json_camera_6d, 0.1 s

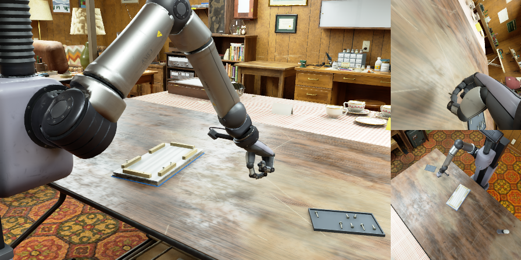R 168 130 977, 3 100 6, 83 -6 55, 0, tips 15 34 90, 16 45 91, 6 37 59, -8 34 52. Base. Camera 438, 1 -96 -27
{"arm": {"position": [0.168, 0.130, 0.977], "rotation": [-0.551, -0.033, 0.834, 0.834, -0.061, 0.549], "gripper": 0.000, "thumb": [0.015, 0.034, 0.090], "index": [0.016, 0.045, 0.091], "middle": [0.006, 0.037, 0.059], "ring": [-0.008, 0.034, 0.052]}, "base": [0.000, 0.000, 0.000]}

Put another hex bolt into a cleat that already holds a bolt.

{"arm": {"position": [0.136, 0.115, 1.015], "rotation": [-0.695, 0.073, 0.715, 0.707, -0.112, 0.698], "gripper": 0.000, "thumb": [0.015, 0.034, 0.089], "index": [0.016, 0.044, 0.091], "middle": [0.006, 0.036, 0.060], "ring": [-0.008, 0.034, 0.053]}, "base": [0.000, 0.000, 0.000]}
